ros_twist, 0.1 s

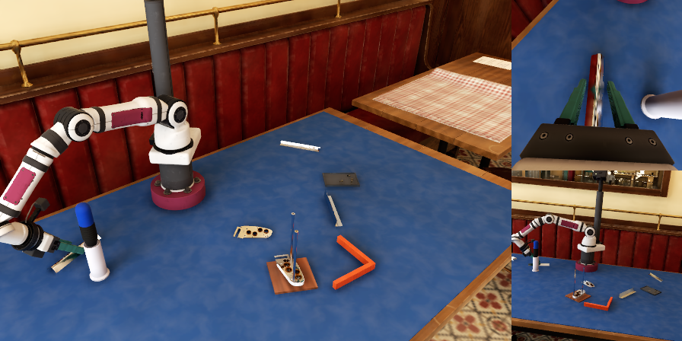R -212 -295 21, 26 62 -74, 92 -39 0, 40. Camera 354 -1134 804, -8 85 -52, 100 9 0

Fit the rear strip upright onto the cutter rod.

twist: {linear: {x: -0.001, y: 0.000, z: -0.021}, angular: {x: 0.00, y: 0.00, z: 0.00}}
gripper: {position: 0.040}
